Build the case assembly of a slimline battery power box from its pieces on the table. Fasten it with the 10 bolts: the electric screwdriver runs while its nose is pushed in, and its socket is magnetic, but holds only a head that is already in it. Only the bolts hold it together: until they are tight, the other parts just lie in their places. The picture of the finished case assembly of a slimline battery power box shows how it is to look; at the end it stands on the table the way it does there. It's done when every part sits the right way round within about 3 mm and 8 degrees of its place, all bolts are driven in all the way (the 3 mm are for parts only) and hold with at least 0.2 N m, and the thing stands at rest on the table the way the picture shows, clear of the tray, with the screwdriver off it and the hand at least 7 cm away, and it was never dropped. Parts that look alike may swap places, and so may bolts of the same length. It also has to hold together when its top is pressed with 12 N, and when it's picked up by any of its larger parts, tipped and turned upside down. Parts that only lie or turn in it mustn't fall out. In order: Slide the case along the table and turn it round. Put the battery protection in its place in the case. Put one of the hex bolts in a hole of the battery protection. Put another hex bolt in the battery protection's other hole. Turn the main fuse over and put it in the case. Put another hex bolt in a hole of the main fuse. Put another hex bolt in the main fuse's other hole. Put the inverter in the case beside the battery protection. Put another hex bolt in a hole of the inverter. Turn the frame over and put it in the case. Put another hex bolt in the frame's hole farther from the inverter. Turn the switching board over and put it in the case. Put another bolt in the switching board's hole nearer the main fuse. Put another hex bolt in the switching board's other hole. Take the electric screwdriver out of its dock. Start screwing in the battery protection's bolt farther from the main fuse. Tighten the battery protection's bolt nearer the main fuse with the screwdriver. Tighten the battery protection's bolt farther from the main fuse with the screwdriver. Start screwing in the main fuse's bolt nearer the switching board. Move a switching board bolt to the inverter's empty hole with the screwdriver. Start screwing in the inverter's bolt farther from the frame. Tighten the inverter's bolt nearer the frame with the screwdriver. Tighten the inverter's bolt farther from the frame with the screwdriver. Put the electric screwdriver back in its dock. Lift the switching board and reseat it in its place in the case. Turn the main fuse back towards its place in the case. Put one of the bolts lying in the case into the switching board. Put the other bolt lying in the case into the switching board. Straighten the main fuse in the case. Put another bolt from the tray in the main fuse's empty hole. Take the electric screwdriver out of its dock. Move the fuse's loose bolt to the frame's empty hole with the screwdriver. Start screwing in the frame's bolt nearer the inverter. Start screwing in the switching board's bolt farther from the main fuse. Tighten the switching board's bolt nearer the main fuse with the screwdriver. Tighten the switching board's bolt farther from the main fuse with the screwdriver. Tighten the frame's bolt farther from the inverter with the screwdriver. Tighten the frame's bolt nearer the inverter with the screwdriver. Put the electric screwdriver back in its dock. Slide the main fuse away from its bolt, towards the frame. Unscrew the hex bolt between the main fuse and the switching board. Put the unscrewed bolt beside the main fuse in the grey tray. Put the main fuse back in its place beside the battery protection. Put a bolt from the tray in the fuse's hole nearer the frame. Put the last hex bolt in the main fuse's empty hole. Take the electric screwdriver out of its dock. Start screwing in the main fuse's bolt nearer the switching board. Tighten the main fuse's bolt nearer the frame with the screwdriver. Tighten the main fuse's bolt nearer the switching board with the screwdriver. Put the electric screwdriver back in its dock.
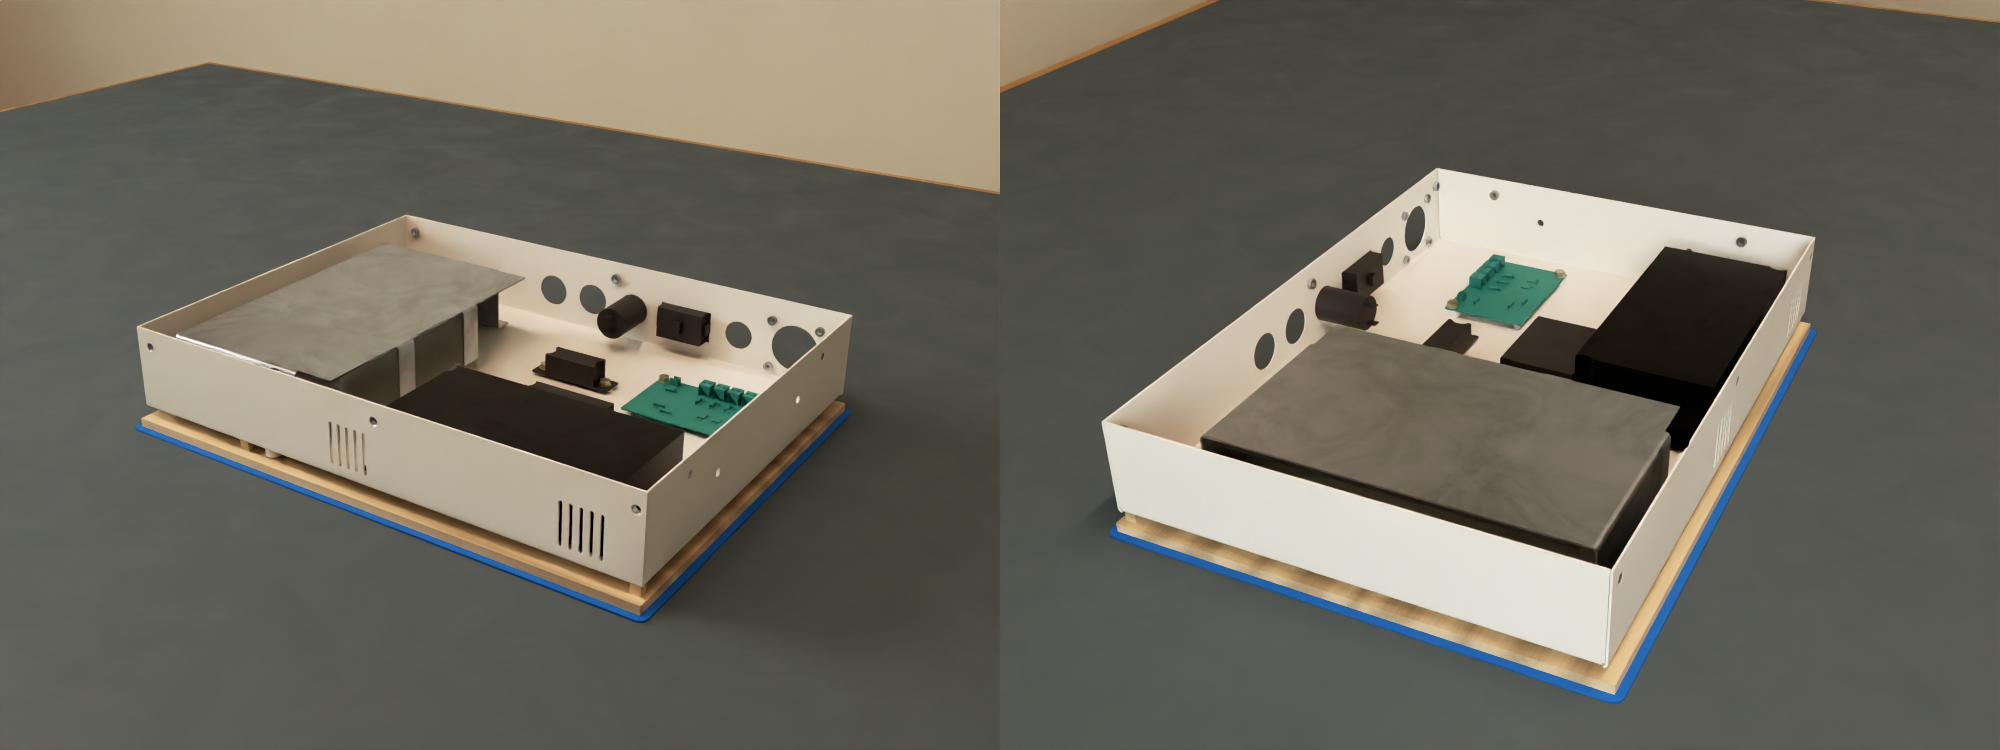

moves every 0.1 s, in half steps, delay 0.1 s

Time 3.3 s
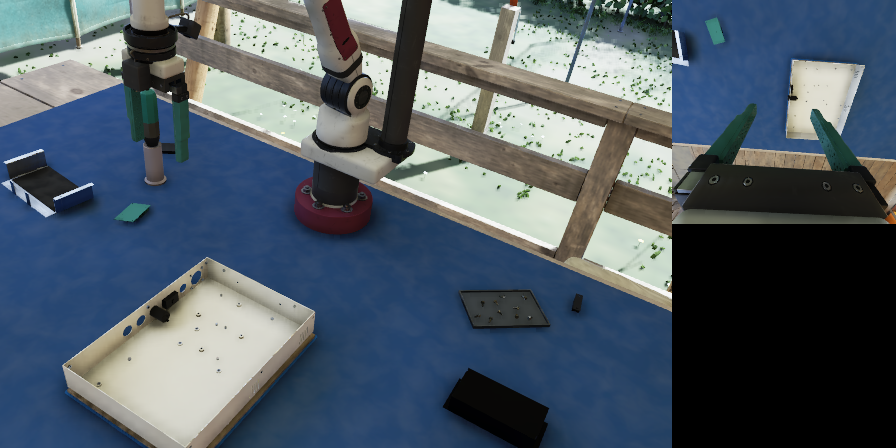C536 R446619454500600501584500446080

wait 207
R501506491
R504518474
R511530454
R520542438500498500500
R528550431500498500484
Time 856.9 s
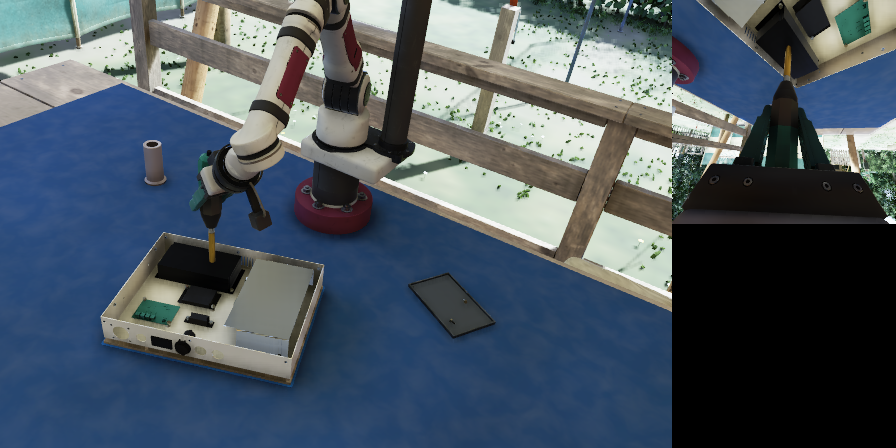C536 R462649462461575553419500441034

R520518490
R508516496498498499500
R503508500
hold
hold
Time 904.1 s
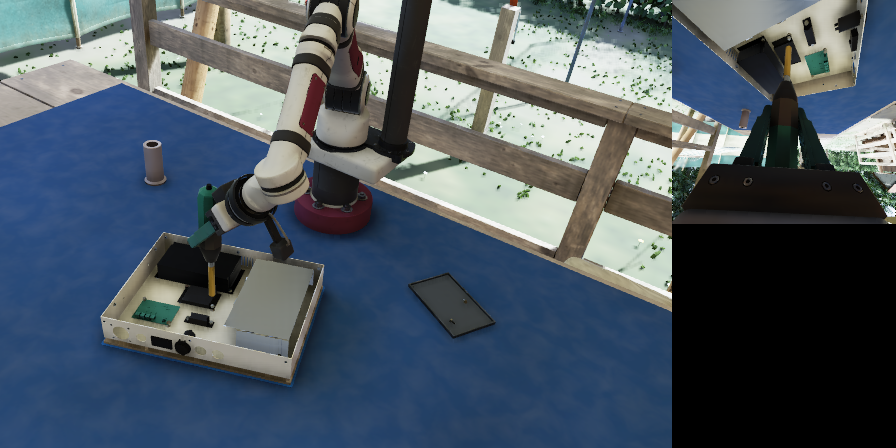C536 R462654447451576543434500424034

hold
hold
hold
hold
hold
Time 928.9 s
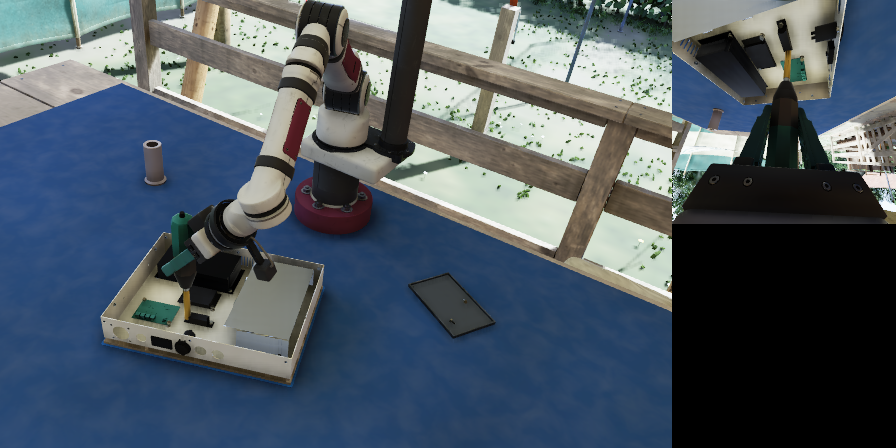C536 R453662439444575534448500415034

R499506502
hold
hold
R500502500
R500496500
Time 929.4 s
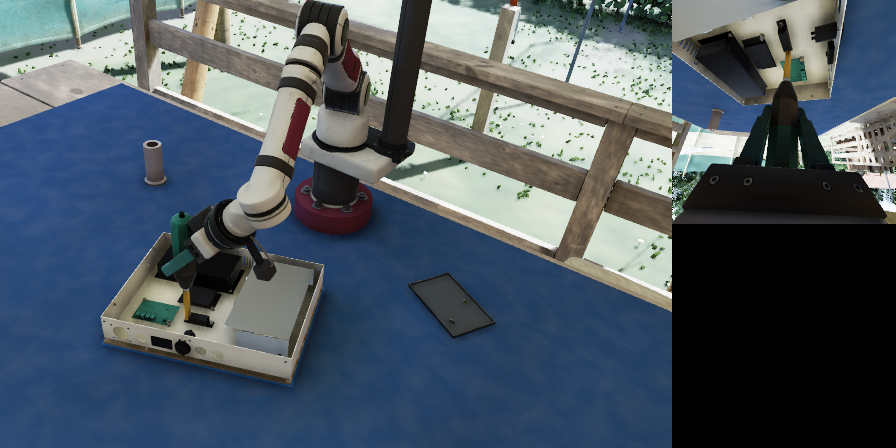C536 R453662439444576534448500415034

R500496500
hold
hold
hold
hold
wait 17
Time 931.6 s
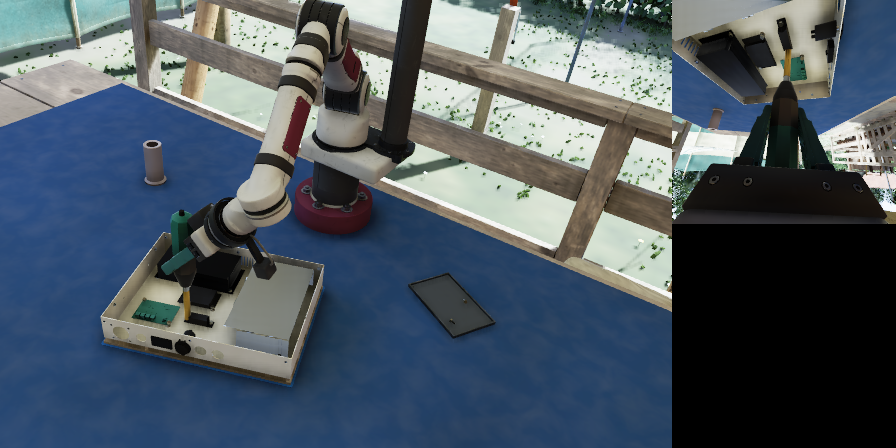C536 R453661439444576534448500415034

hold
R500498500
R500488500
R503478500
R510466497
R521464495
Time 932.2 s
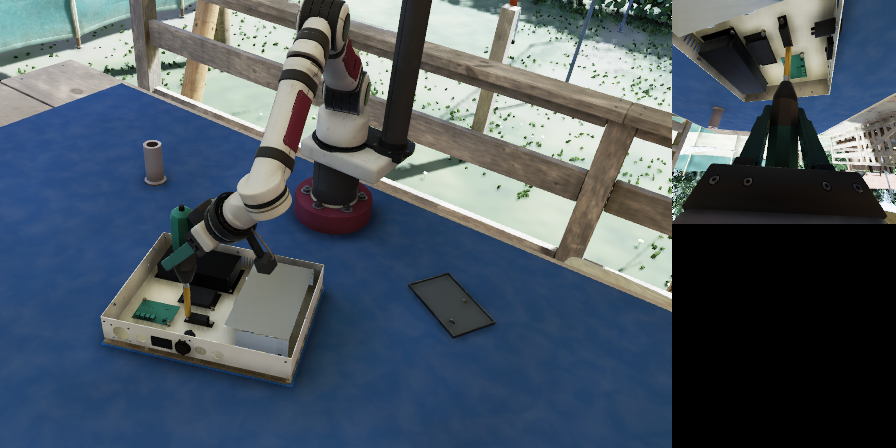C536 R453658439444576534448500415034

R537466493
R546476491
R536494494
R522508496500500500500
R510510497
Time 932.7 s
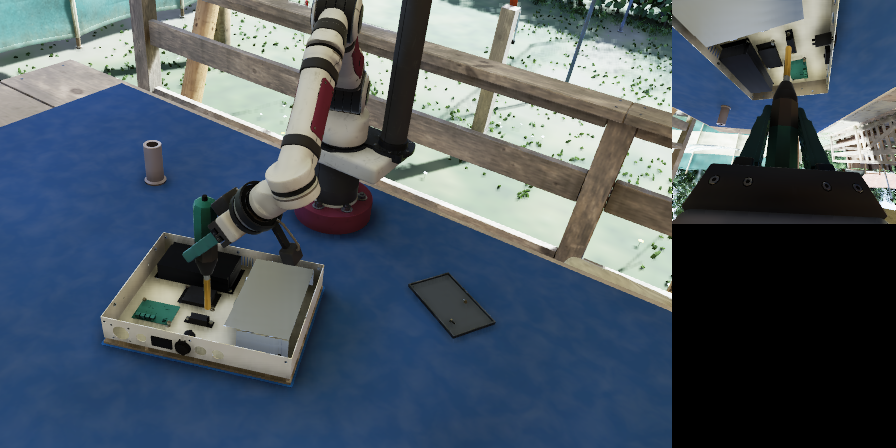C536 R462653437444576534448500415034

R504506498
hold
hold
R500498500
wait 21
R500500500
R500508500
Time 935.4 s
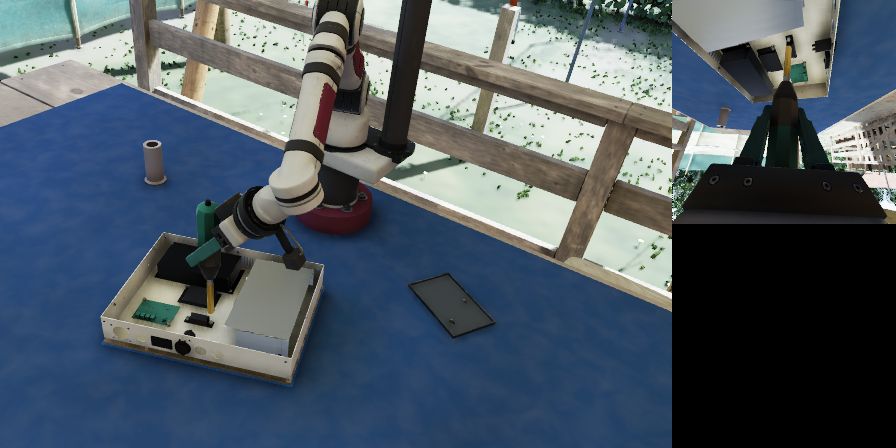C536 R463654437444576533448499414034

R501518498502498501500
R501520498
R500516500500500500500
R498510499
R497504500
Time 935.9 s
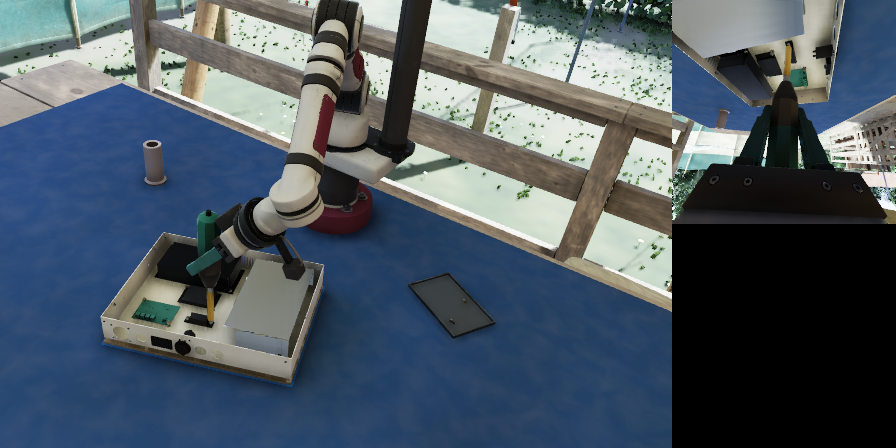C536 R463659437443575534449500414034

hold
hold
hold
hold
hold
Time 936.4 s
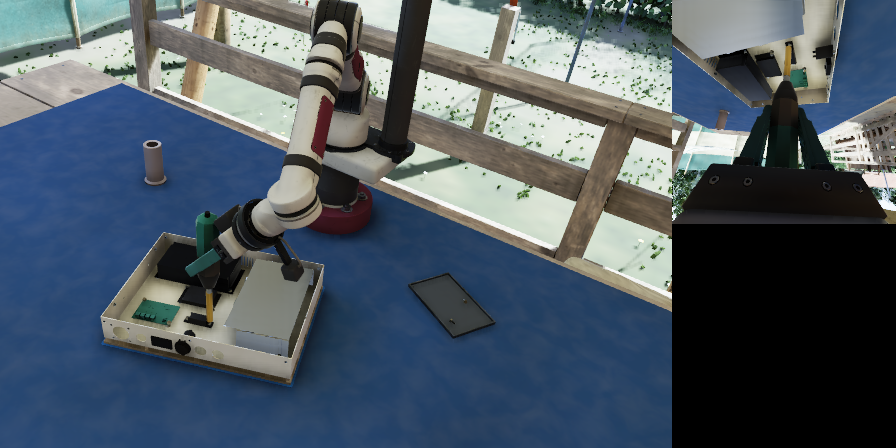C536 R463659437444575534449500414034

hold
hold
hold
R503498500
R503500500
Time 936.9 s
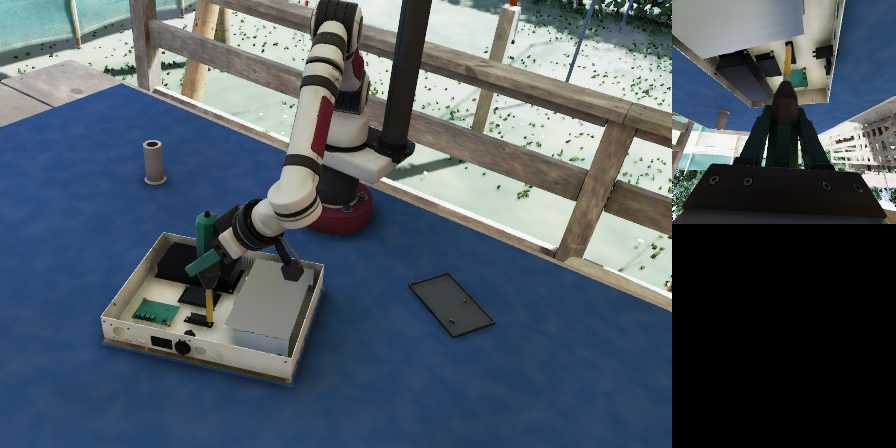C536 R463659437444575534449500414034

hold
R502500501
R500500500
R500502500
R500502500
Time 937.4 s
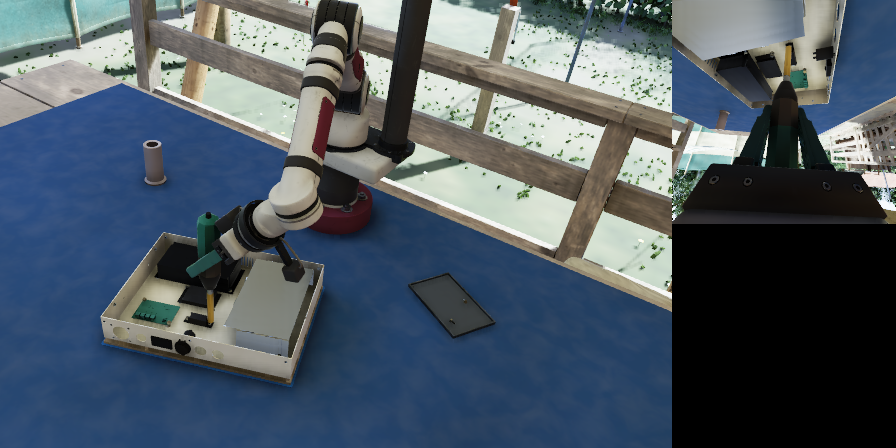C536 R463660437444575534449500414034

R501502498
R500504500
R500508500
hold
R500504503
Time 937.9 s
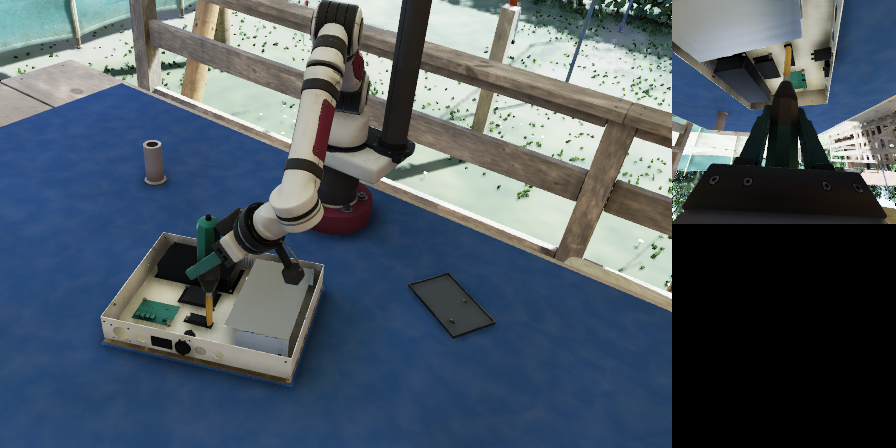C536 R463661436443575533449499414034

R500502503
R502500504
R502498504
hold
hold
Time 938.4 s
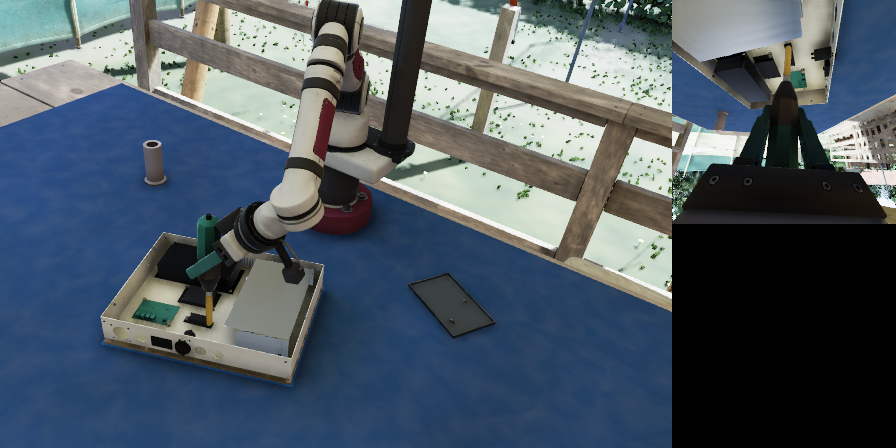C536 R463660437443575533449498414034

hold
R502502501
hold
hold
hold
